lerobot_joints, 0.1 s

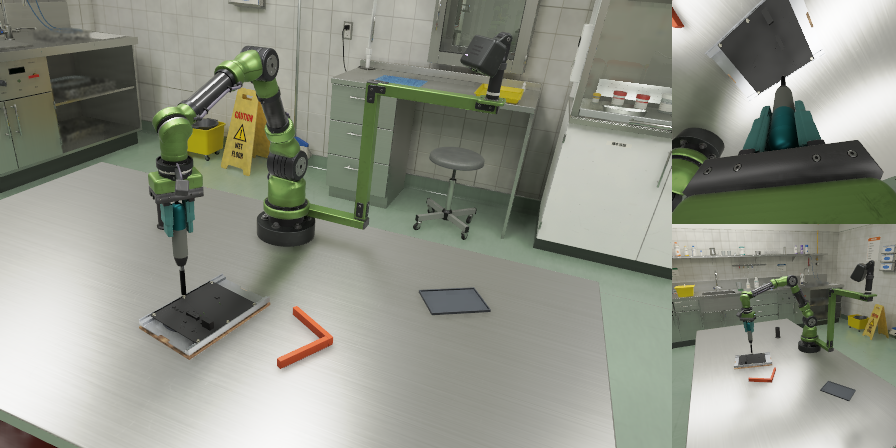R joints 6 21 4 89 -29 85 98, 429 -34 200, -3 -4 -100, 83 -56 0, 31. Camera 1200 601 703, -84 -31 -44, -38 92 7
{"j1.pos": 6.3, "j2.pos": 20.7, "j3.pos": 4.1, "j4.pos": 89.1, "j5.pos": -29.2, "j6.pos": 85.4, "j7.pos": 97.9, "grip.pos": 33}

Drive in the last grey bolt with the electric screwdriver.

{"j1.pos": 6.4, "j2.pos": 20.7, "j3.pos": 4.1, "j4.pos": 89.4, "j5.pos": -29.0, "j6.pos": 85.0, "j7.pos": 98.0, "grip.pos": 0}
